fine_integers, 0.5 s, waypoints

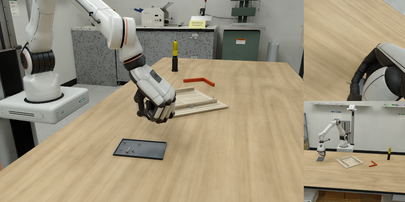R 634 -202 826, -25 11 -96, 97 3 -25, 0, tips 24 59 154, 26 75 157, 9 62 97, -14 59 86, -30 57 78. Base. Camera 858 -913 1167, -28 90 -34, 96 29 -1
63448,-20207,82628,-20180,-20505,1411,0,2413,5868,15408,2637,7549,15661,940,6231,9712,-1394,5893,8593,-3016,5704,7778,0,0,0

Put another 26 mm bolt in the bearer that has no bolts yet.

60275,-11786,84774,-17950,-19267,5269,0,2426,5987,15338,2648,7411,15614,931,6252,9772,-1398,5891,8647,-3020,5699,7868,1,-16,0
